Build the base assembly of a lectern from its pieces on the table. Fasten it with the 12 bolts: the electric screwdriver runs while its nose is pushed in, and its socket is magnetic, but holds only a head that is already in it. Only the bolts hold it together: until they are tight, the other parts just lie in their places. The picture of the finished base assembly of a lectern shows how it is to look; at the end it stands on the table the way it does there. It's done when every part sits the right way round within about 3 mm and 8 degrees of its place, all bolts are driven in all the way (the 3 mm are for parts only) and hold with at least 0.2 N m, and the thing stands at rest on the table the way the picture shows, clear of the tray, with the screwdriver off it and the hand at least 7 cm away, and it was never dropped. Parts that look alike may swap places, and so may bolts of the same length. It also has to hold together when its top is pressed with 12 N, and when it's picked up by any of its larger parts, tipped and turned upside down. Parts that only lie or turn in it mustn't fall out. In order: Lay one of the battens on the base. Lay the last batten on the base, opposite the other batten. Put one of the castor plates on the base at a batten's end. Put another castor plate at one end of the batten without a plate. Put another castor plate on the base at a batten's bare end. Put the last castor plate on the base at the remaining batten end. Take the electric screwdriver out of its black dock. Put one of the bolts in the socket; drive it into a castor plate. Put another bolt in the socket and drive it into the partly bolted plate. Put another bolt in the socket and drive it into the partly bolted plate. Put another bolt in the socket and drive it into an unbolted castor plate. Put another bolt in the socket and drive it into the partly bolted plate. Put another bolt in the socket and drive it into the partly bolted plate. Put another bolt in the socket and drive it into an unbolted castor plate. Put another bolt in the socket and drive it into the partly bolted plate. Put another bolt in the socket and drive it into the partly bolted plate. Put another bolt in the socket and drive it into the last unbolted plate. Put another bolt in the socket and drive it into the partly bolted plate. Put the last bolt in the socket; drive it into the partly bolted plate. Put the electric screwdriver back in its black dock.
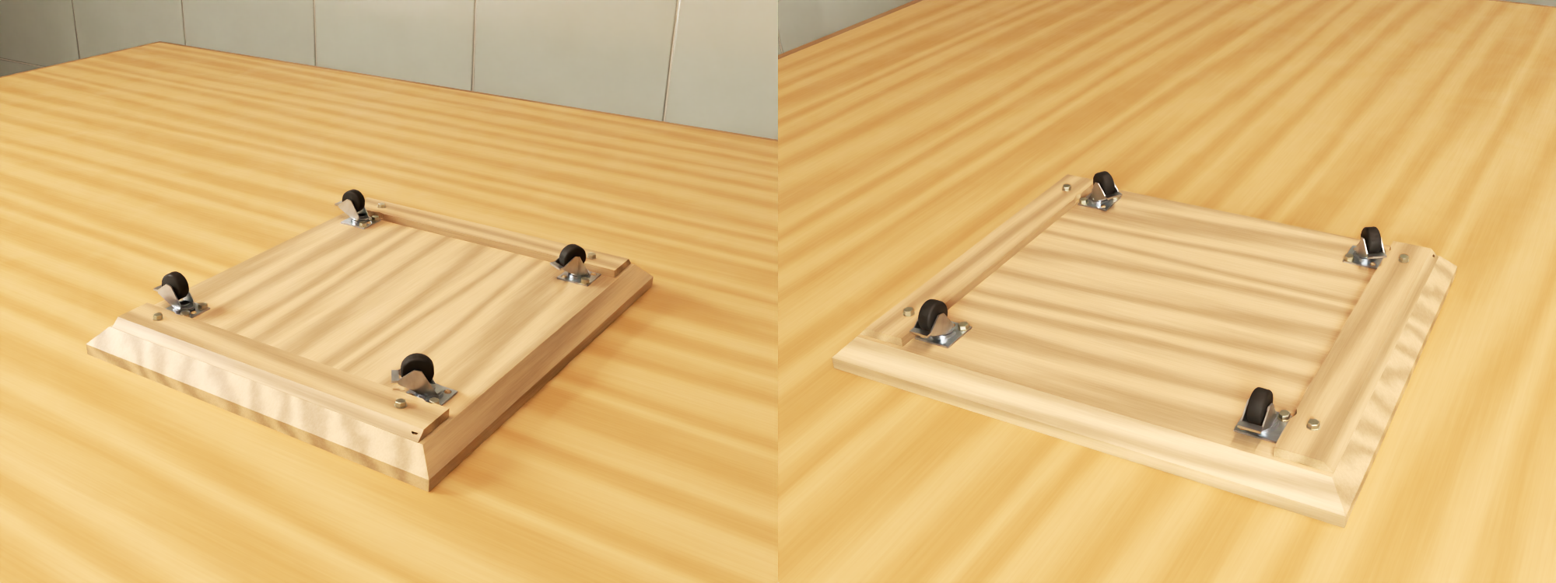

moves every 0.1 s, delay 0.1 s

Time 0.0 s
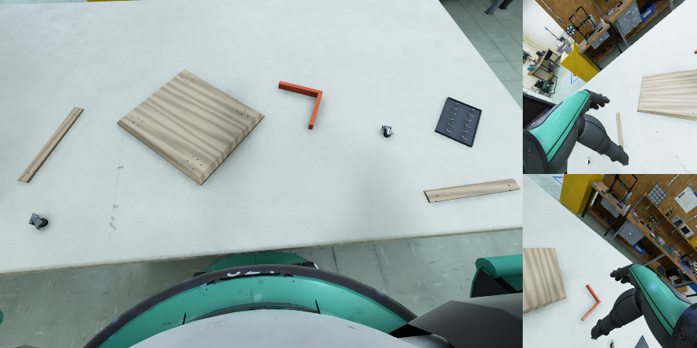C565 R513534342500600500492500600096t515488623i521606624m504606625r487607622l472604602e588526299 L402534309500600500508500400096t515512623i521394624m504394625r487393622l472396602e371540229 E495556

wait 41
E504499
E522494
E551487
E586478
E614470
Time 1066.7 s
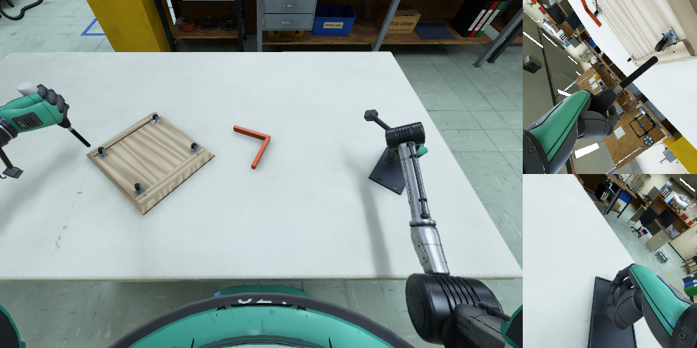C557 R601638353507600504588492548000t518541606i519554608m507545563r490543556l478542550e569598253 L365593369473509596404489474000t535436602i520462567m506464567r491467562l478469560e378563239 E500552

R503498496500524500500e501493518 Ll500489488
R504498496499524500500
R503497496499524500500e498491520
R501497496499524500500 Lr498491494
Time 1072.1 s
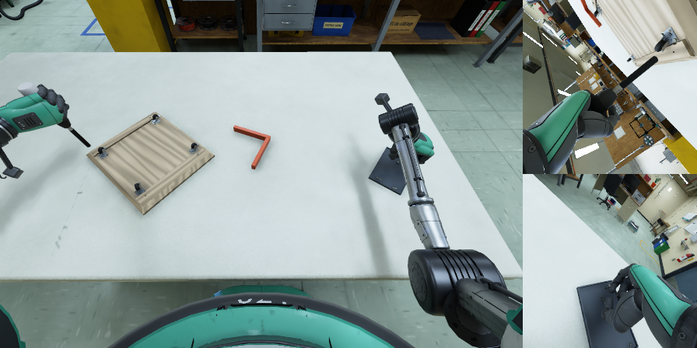C557 R604634351508600502597492524002t518534606i518559608m507543574r490540566l479539559e573595258 L365593369473509596404489474000t535436602i520462567m505464567r491467563l478469560e378563239 E500552

R500499500500474500500 Lm500492494
R501499500501474501500
R502499501501474501500
R502500501501474500500
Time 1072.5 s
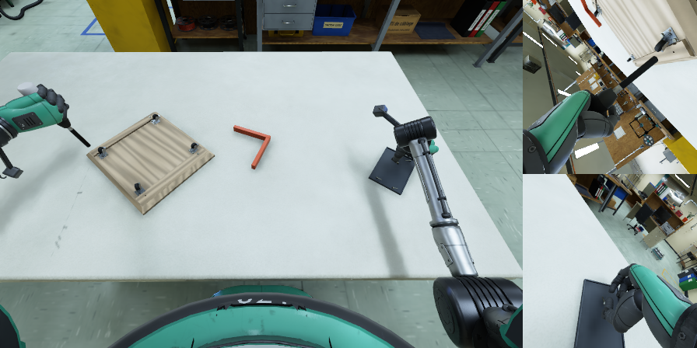C557 R604634351507600504580492559002t518534606i518559608m507543574r490540566l479539559e581596249 L365593369473509596404489474000t535436602i520462567m506464567r491467562l478469560e378563239 E500552

R501500500501474500500e525493482
R501499500500474501500
R502499500500474501500
R502499501501474501500
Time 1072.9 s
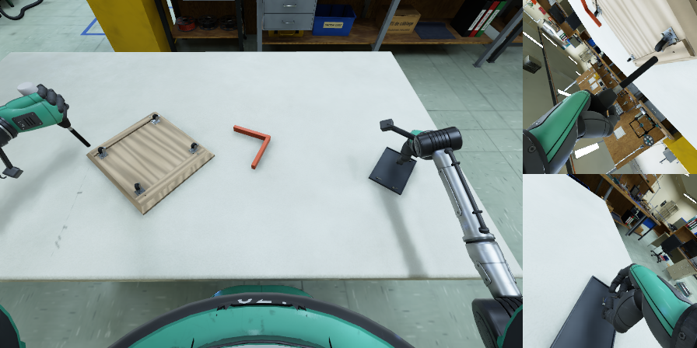C557 R604634351505600506551492586002t518534606i518559608m507543574r490540566l479539559e591592242 L365593369473509596404489474000t535436602i520462567m506464567r491467562l478469560e378563239 E500552

R501499501501473501500 Lr500491494
R502500500500473501500
R502500500500474501500
R502500500500474501500
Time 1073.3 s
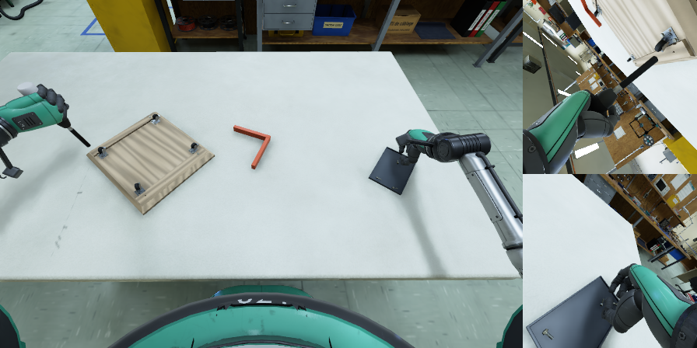C557 R604634352502600508513492599002t518534606i518559608m507543574r490540566l479539559e601585240 L365593369473509596404489474000t535436602i520462567m506464567r491467563l478469560e378563239 E500552

R502499500500474500500
R502499501500474500500 Lr499491493
R502499501500474501500
R503500501500474501500 Lr498491493
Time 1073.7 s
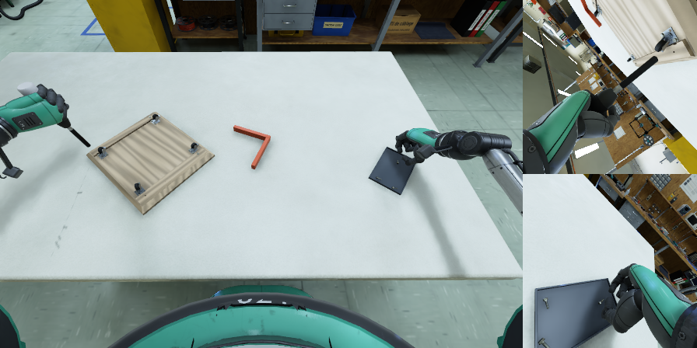C557 R604634352499600507474493596002t518534606i518559608m507543574r490540566l479539559e607578243 L365593369473509596404489474000t535436602i520462567m506464567r491467563l478469560e378563239 E500552

R502500501500474501500
R501499501500474501500
R501499501500473500500
R501499501500473500500
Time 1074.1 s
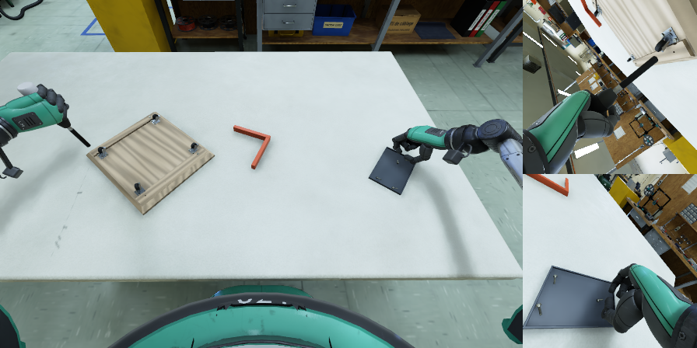C557 R605634353496600506439493579002t518534606i518559608m507543574r490540566l479539559e606576252 L365593369473509596404489474000t535436602i520462567m506464567r491467563l478469560e377563239 E500552

R501500501500474500500
R501500501500476500500
R500499501500480500500
R500499501500487500500
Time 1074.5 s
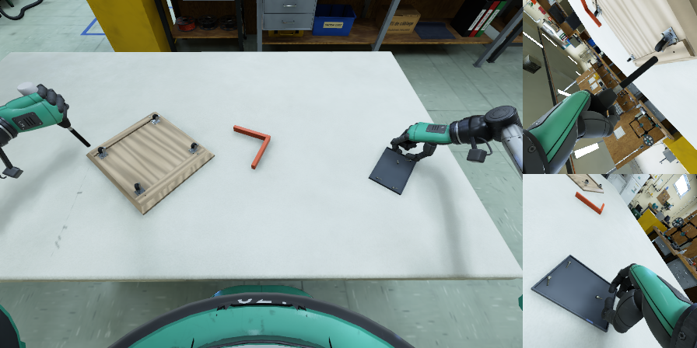C557 R605634353493600504416492553002t518534606i518559608m507543574r490540566l479539559e602572265 L365593369473509596404489474000t535436602i520462567m506464567r491467563l478469560e377563239 E500552

R500499500500494500500
hold
hold
hold
hold
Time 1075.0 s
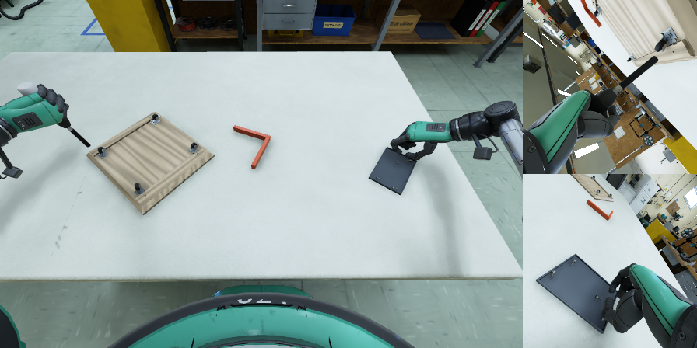C557 R605634353493600504413492548002t518534606i518559608m507543574r490540566l479539559e601571268 L365593369473509596404489474000t535436602i520462567m506464567r491467563l478469560e378563239 E500552

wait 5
Ll500489488
hold
R500500499
R500502498
R499505498
R498508497
R498510496
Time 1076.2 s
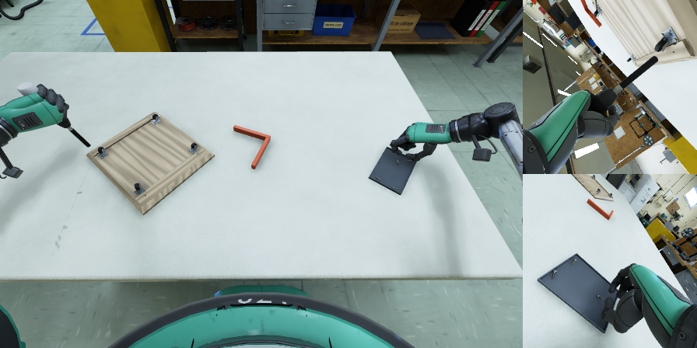C557 R605635352493600504413492548002t518534606i518559608m507543574r490540566l479539559e601572267 L365593369473509596404489474000t535436602i520462567m506464567r491467563l478468560e378563239 E500552

R499510497 Lr499491494
R500508499
R500505500500499500500
R500503500
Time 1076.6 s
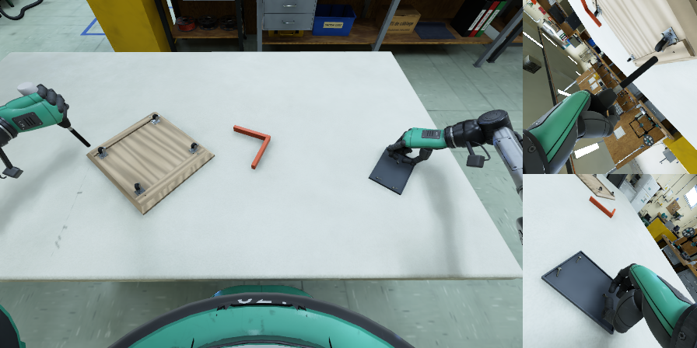C557 R604639352493600504413492548002t518534606i518559608m507543574r490540566l479539559e599572268 L365593369473509596404489474000t535436602i520462567m506464567r491467563l478468560e377563239 E500552

Ll499490488
Lr499491493
hold
Lm499491494
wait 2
R500501499
R500502499
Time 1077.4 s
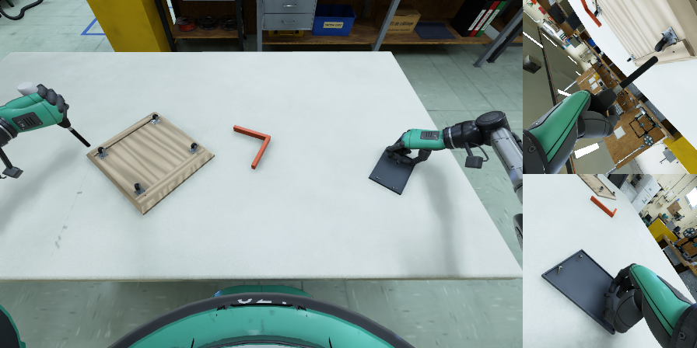C557 R604640352493600504412492548002t518534606i518559608m507543574r490540566l479539559e599572268 L365593369473509596404489474000t535436602i520462567m505464567r491467563l478469560e378563239 E500552

R500503500
R501503500
R501503500
R500503500
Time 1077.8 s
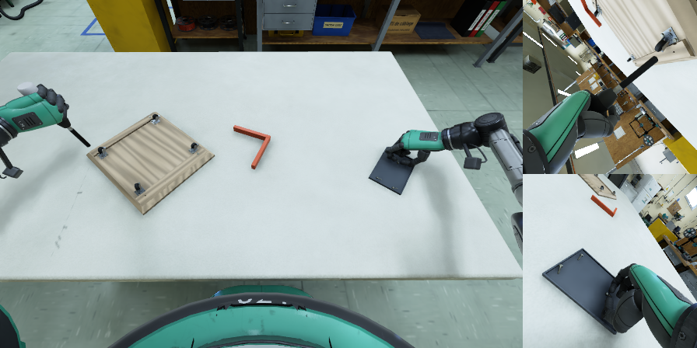C557 R604641352493600504413492548001t518535605i518559608m507543574r490540566l479539559e599572269 L365593369473509596404489474000t535436602i520462567m505464567r491467563l478469560e378563239 E500552

Rt500499501
Rt500499502
Rt500499501i500499500 Lm500492494
Rt500502500i500497499m500500499r500500499
Rt500504499i501495498m500500497r500500497l500500498
R500503500t500506498i501495497l501500497
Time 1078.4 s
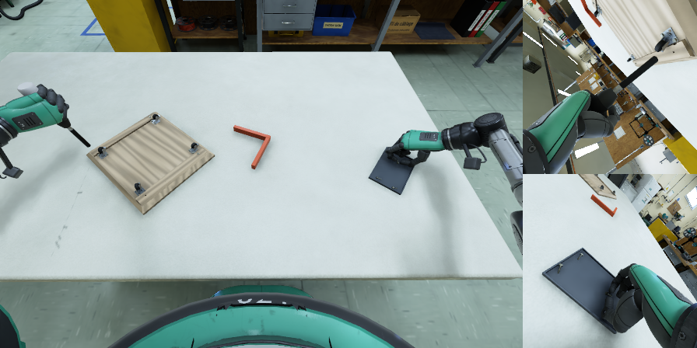C557 R605641352493600504413492548000t518536605i518558607m507543573r490540566l479539559e599572269 L365593369473509596404489474000t535436602i520462567m505464567r491467563l478469560e378563239 E500552

R499503500500500500500i501496498m500500497r500500497
Rm500500497r500500497l501501497
Ri500498500m500500497 Ll500490487
R500502499t500502500m500500497r500500497l500500498
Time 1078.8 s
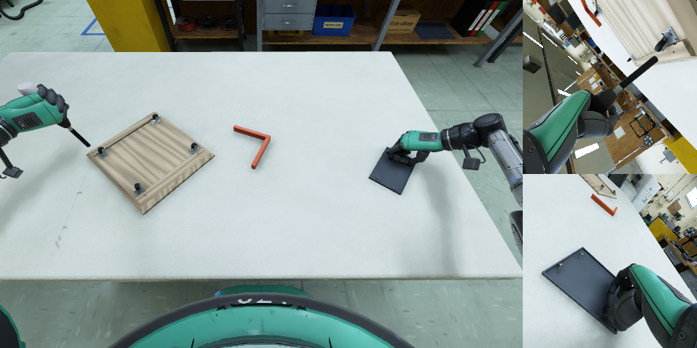C557 R604642352493600504413492548000t518540603i519554605m507543569r491540562l480539555e598572269 L365593369473509596404489474000t535436602i520462567m505464567r491467563l478469560e378563239 E500552

R500503499i500497500m500500497r500500497l500500498
Rt500503500m500500497l500500498
Rm500500497r499501497l500501498
Rt500501501i500499500m500501498r499501498
